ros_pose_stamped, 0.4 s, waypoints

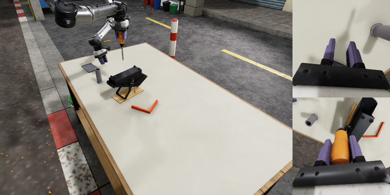R 457 -20 372, -1 1 -100, 98 22 -1, 37. L 221 42 109, 34 0 -94, -5 -100 -2, 28. Base. Camera 1166 -1004 788, -37 70 -61, 88 47 0
right_pose: {position: {x: 0.4567, y: -0.0204, z: 0.3717}, orientation: {x: -0.625, y: -0.781, z: 0.001, w: 0.006}}
right_gripper: {position: 0.0371}
left_pose: {position: {x: 0.2209, y: 0.0420, z: 0.1087}, orientation: {x: -0.984, y: 0.027, z: -0.175, w: 0.003}}
left_gripper: {position: 0.0283}
base: {forward: 0.0000, left: 0.0000, turn_left: 0.000}

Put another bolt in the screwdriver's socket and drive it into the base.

right_pose: {position: {x: 0.5312, y: -0.0741, z: 0.3774}, orientation: {x: -0.687, y: -0.727, z: 0.000, w: 0.003}}
right_gripper: {position: 0.0000}
left_pose: {position: {x: 0.1468, y: 0.0463, z: 0.0947}, orientation: {x: -0.987, y: 0.156, z: 0.032, w: 0.010}}
